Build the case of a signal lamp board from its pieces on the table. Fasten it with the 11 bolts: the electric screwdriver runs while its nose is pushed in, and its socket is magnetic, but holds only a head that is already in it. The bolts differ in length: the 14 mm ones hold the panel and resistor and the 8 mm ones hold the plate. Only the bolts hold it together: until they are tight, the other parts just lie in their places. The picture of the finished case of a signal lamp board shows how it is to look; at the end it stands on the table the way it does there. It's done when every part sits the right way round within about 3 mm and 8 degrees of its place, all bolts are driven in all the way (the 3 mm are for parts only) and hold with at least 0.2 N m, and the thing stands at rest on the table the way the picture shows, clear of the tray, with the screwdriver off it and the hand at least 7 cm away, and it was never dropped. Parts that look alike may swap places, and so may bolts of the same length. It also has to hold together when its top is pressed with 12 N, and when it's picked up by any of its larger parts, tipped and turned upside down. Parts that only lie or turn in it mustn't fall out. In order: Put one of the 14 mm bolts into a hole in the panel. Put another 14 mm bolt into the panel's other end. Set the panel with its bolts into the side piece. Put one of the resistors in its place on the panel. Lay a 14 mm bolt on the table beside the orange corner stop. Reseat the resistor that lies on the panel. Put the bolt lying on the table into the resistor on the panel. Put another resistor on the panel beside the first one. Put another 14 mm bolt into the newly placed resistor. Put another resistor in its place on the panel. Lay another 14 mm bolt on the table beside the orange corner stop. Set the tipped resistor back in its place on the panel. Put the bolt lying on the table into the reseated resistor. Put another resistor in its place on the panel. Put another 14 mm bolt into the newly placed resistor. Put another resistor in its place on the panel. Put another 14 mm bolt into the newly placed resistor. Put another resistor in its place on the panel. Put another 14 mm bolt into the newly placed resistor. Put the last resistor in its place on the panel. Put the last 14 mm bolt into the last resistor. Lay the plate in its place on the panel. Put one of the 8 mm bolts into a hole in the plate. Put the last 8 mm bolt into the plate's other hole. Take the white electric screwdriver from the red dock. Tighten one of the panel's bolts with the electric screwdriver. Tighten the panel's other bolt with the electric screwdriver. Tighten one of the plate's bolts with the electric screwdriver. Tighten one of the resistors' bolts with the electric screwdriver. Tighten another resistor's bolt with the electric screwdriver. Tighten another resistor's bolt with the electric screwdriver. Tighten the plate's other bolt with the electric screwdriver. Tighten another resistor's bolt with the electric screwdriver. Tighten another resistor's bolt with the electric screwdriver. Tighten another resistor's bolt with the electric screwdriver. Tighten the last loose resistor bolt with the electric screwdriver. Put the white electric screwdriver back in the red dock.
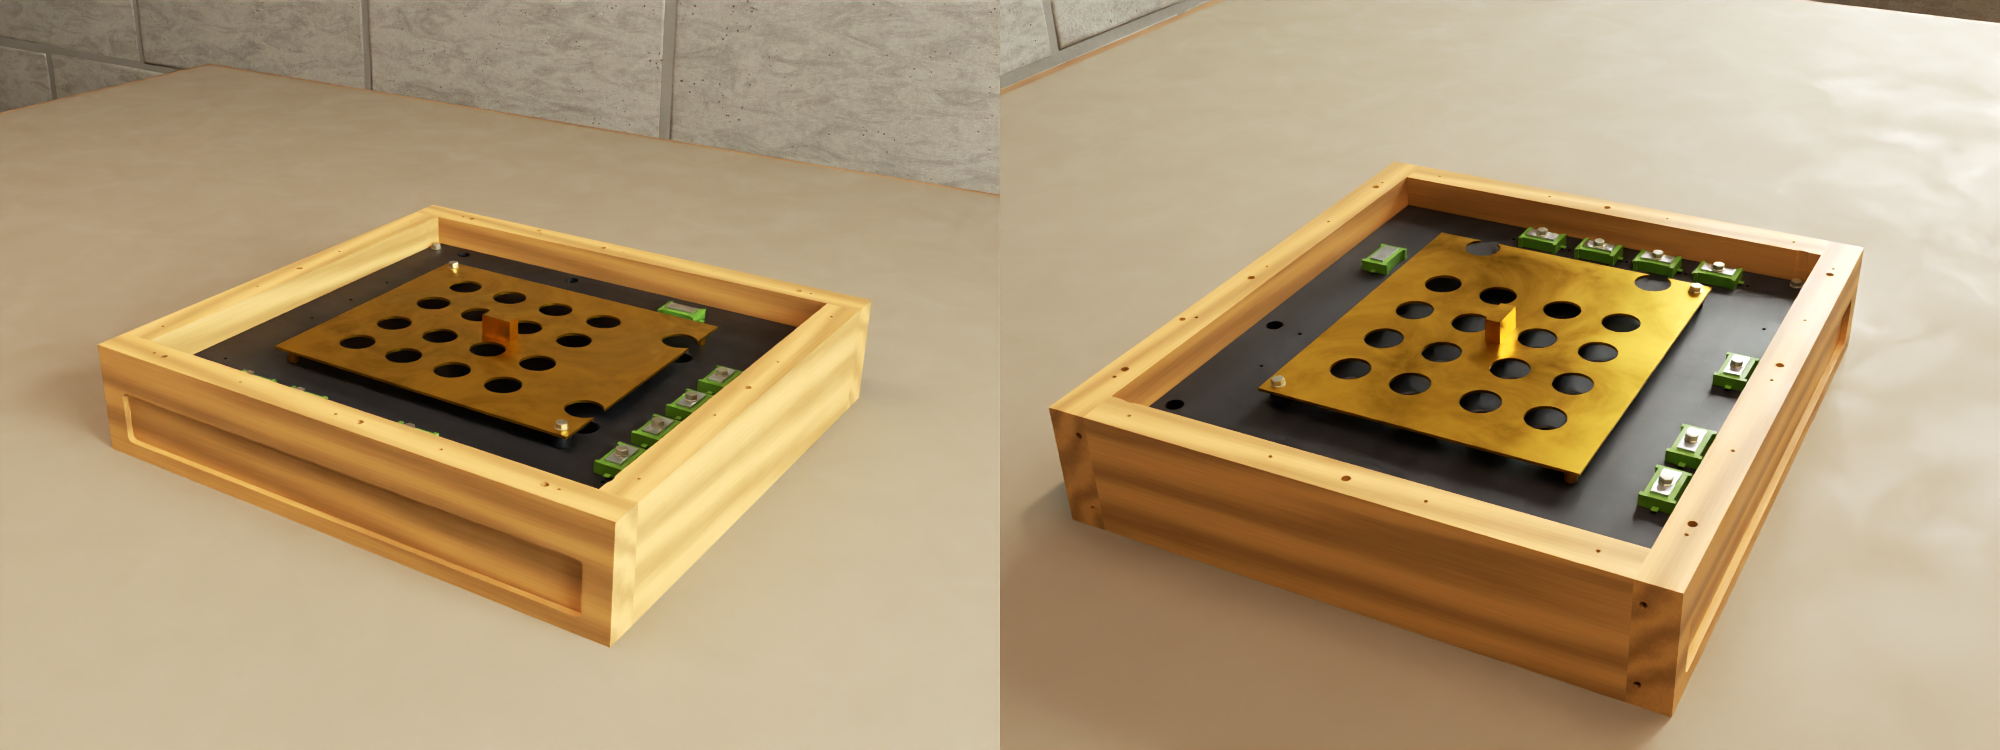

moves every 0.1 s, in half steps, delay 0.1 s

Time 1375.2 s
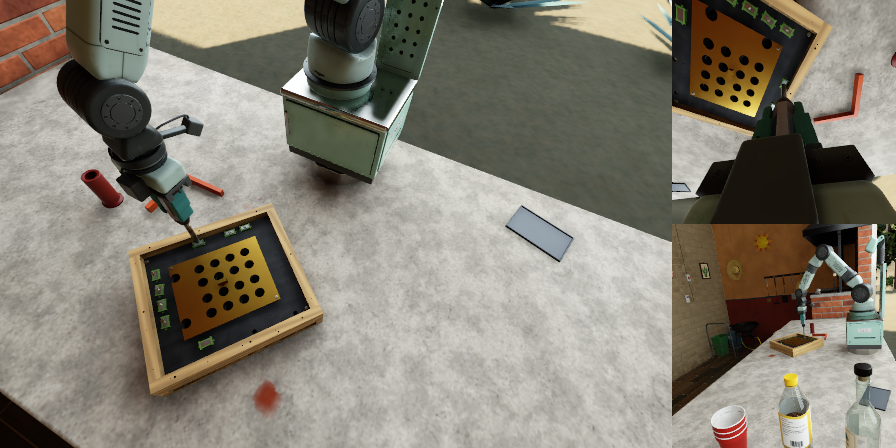C557 R436619329500600500412500547029e470497368

R499502499
hold
hold
R500500500
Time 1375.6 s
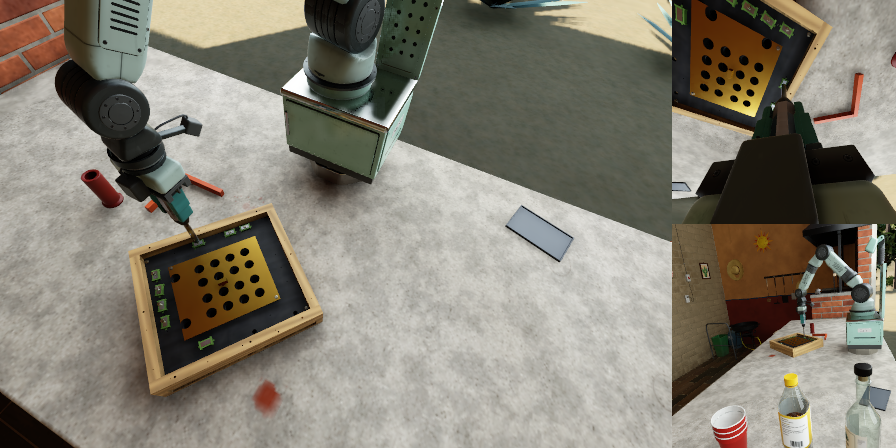C557 R436619329500600500412500547029e470497367

hold
hold
hold
hold
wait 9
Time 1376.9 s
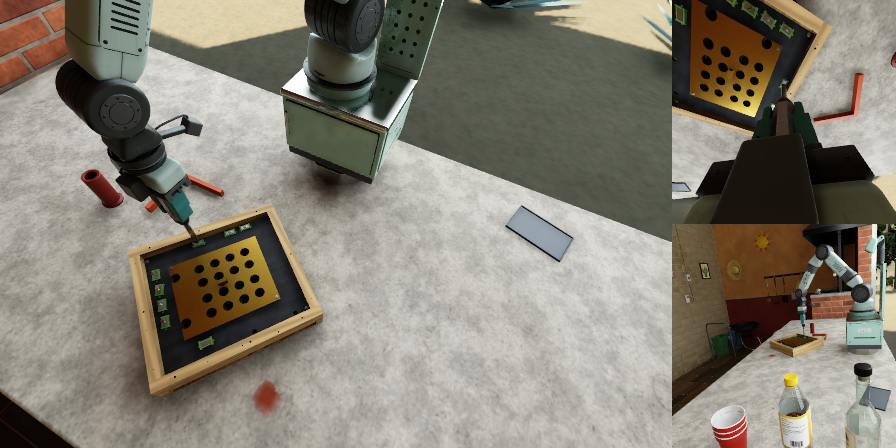C557 R436619329500600500412500547029e470497367

hold
R501500501
hold
R500500503
R499500501
R497500500
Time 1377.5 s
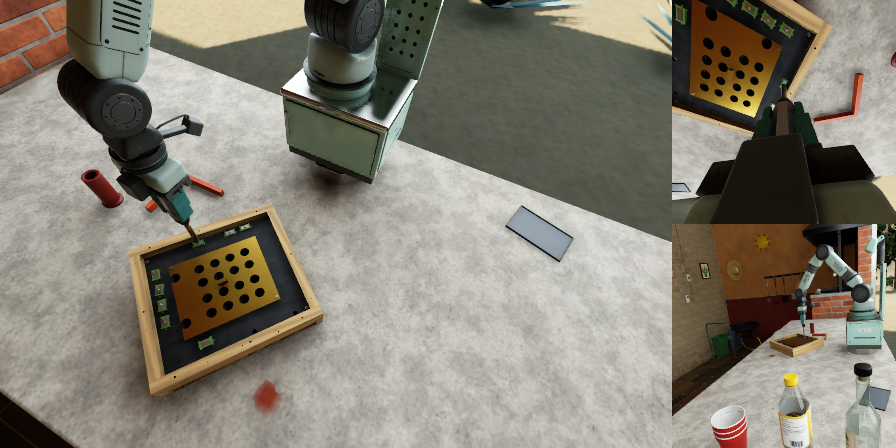C557 R436619329499600500412500547029e470497368

hold
R497500497
hold
R499500496
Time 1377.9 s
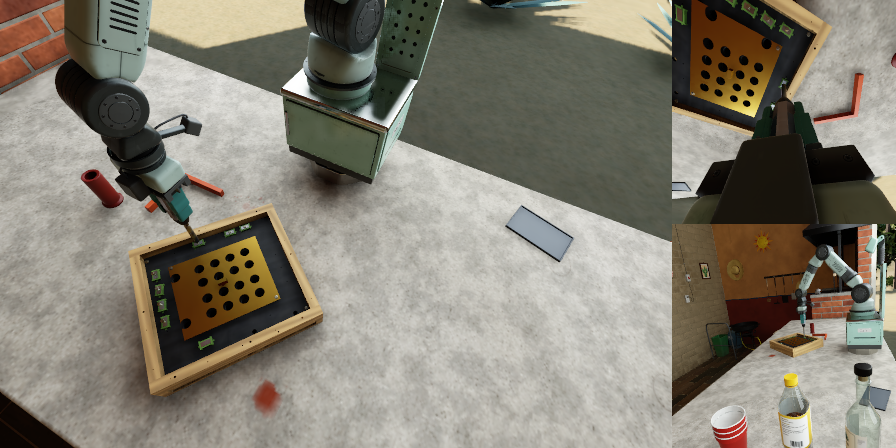C557 R436619329500600500412500547029e469497368

R500500497
R503500497
hold
hold
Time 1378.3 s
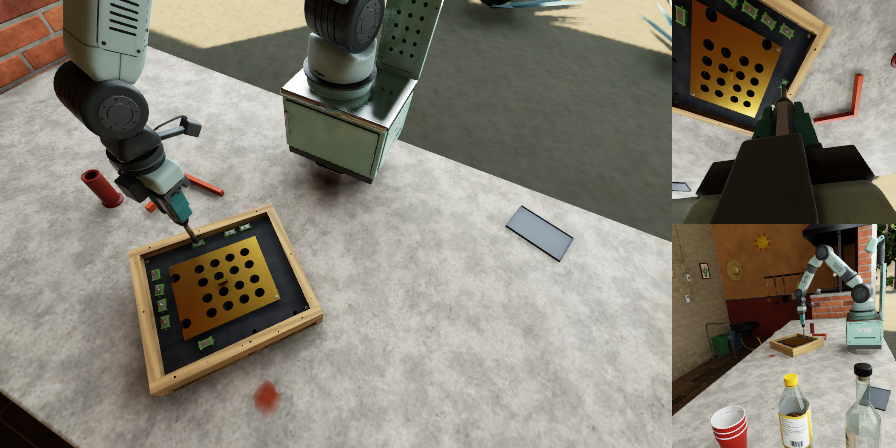C557 R436619329500600500412500547029e470497367

R503500500
hold
R503500503
hold
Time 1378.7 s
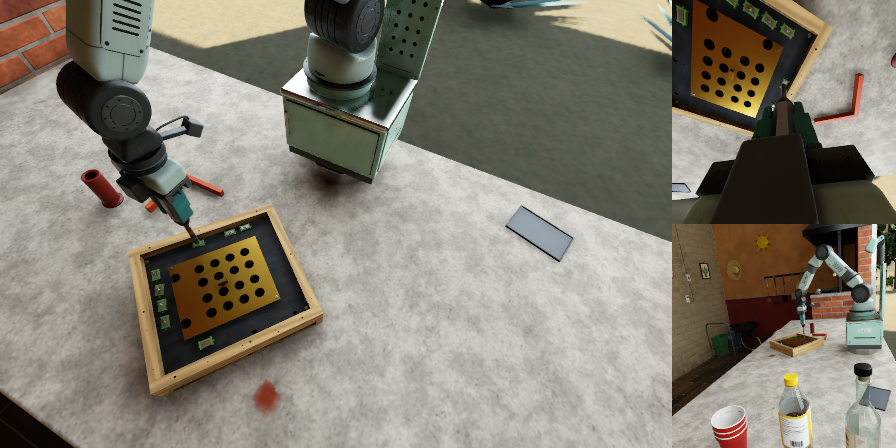C557 R436619329499600500412499547029e470497367

R500500503
R499500501
hold
R499500499
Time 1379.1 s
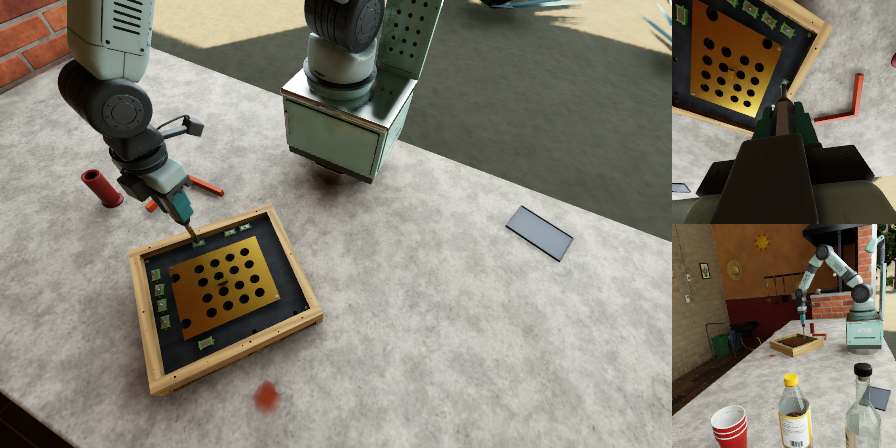C557 R436619329499600500412500547029e470497368

hold
hold
hold
hold
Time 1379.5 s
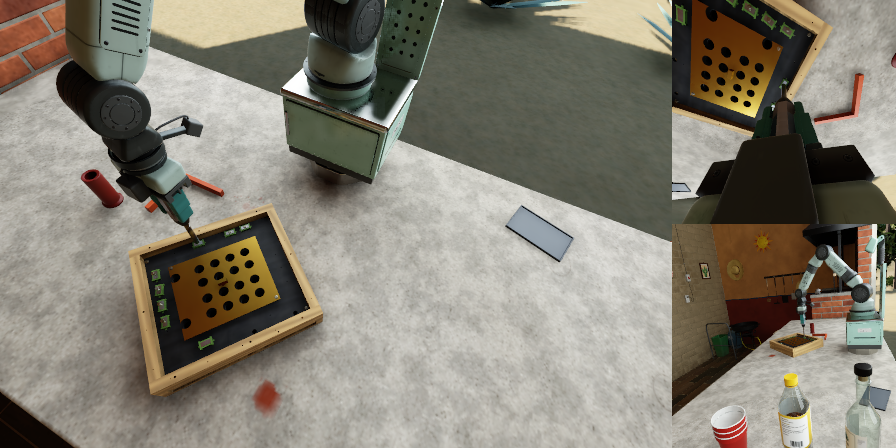C557 R436620329500600500412500547029e470497367

hold
hold
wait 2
R500502500
R500506500
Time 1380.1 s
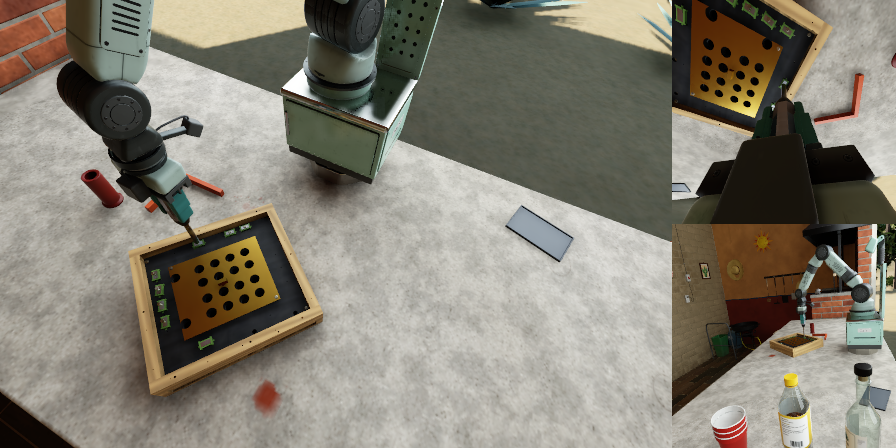C557 R436620329500600500412500547029e470497367

R500508500
R500510500
hold
hold
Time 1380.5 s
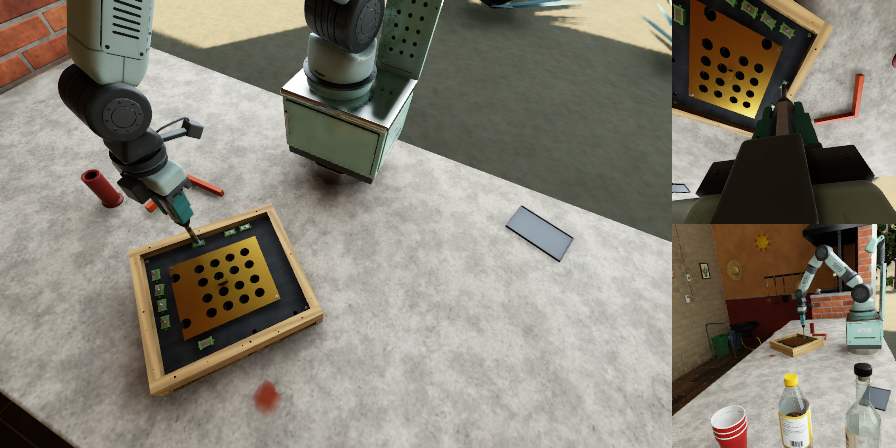C557 R436621329500600500412499547029e469498367

R500508500
hold
hold
hold
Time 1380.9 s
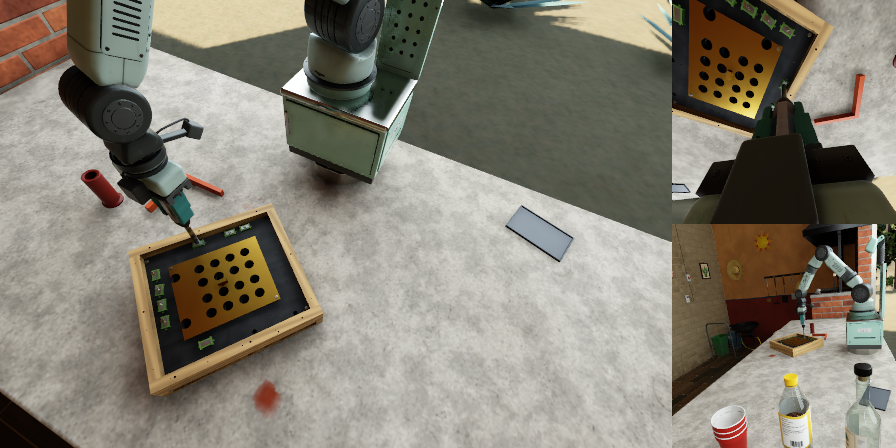C557 R436621329500600500412500547029e469498367

hold
R501508501
hold
R500508500
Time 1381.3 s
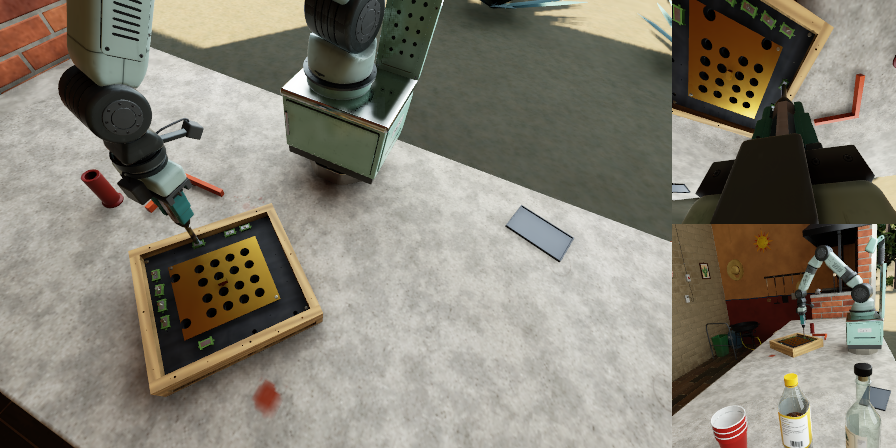C557 R436621329500600500412500547029e469498367

hold
hold
hold
R501508501
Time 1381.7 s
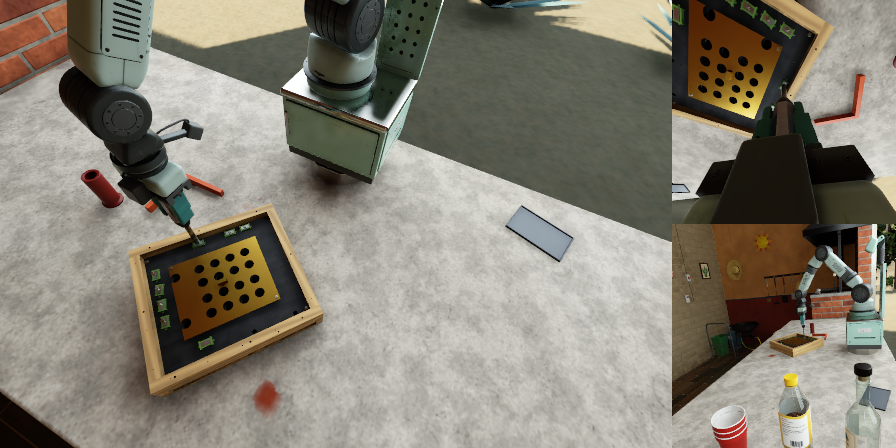C557 R436621329500600500412500547029e469498366

hold
R500508500
hold
hold
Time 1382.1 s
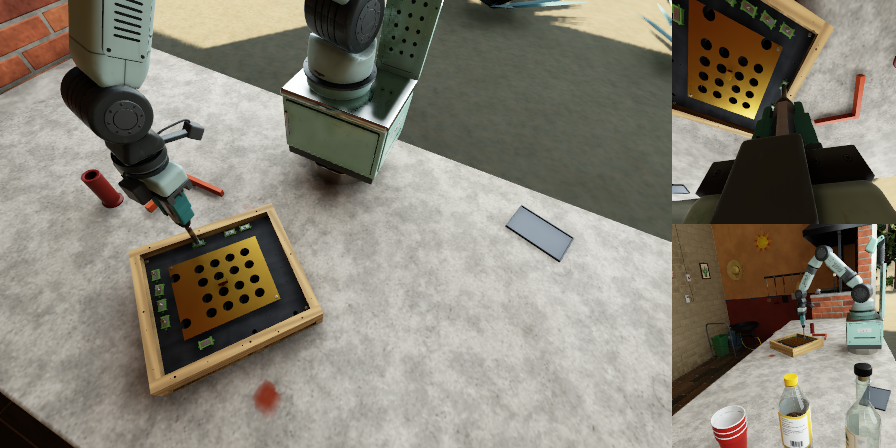C557 R436621329500600500412500547029e469498366

hold
R500508500
hold
hold
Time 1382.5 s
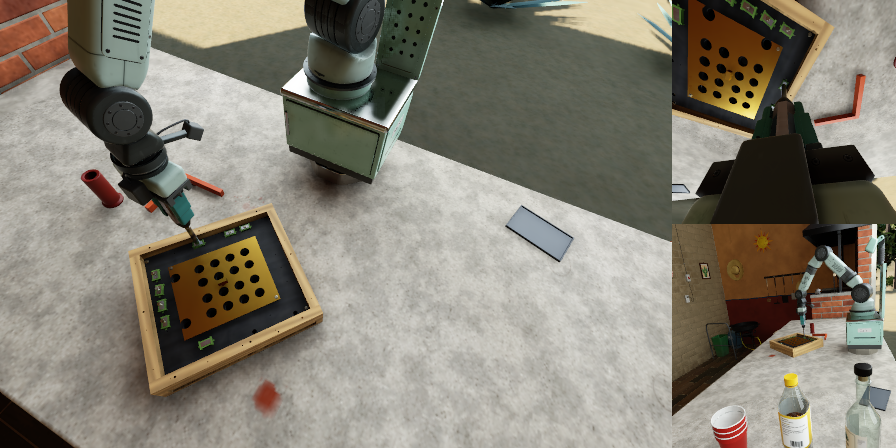C557 R436621329500600500412500547029e469499366

R501508501
hold
hold
R500508500
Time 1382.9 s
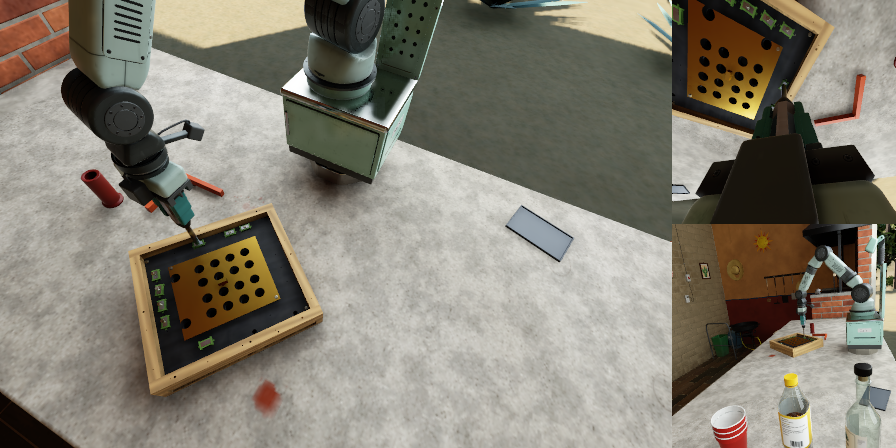C557 R436622329500600500412500547029e469498366

hold
hold
hold
R500508500
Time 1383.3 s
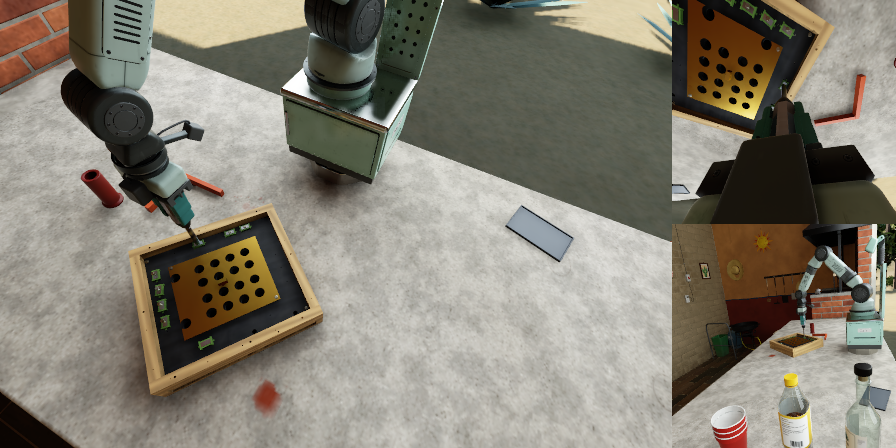C557 R436622329500600500412500547029e469499366

hold
R500508500
hold
hold
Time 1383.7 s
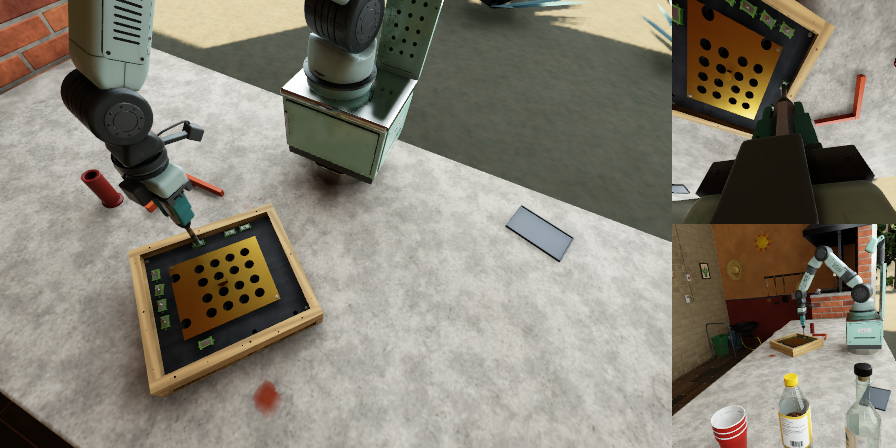C557 R436622329500600500412500547029e469499366

R501508501
hold
R500508500
hold
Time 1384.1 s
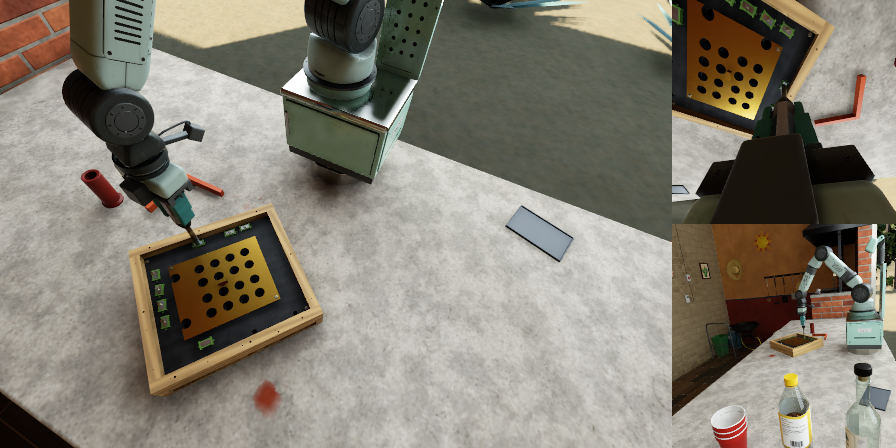C557 R436622329500600500412500547029e469499366

hold
hold
R500510500
hold
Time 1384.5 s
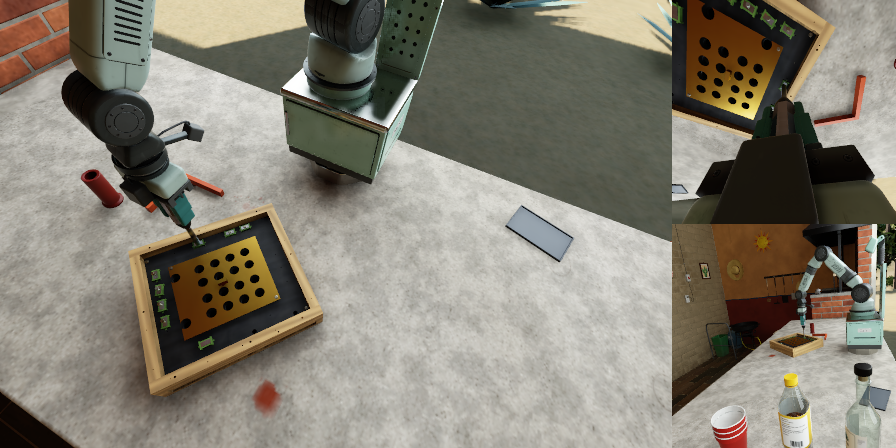C557 R436622329500600500411500546029e469499366

R500508500
hold
hold
hold
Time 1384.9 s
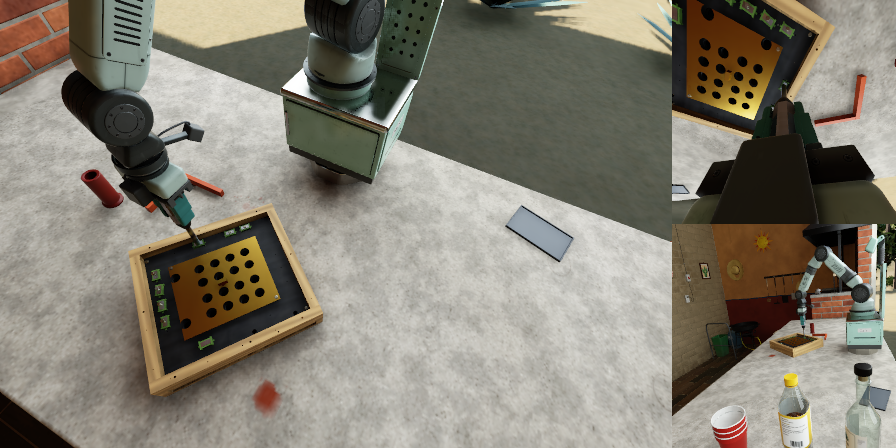C557 R436622329500600500412500547029e469499366

hold
hold
hold
hold
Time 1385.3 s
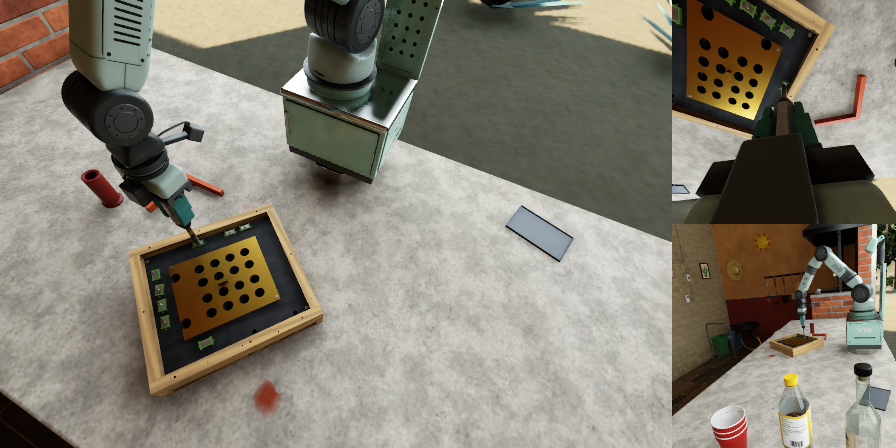C557 R436622329500600500412500547029e469499366

hold
hold
hold
hold
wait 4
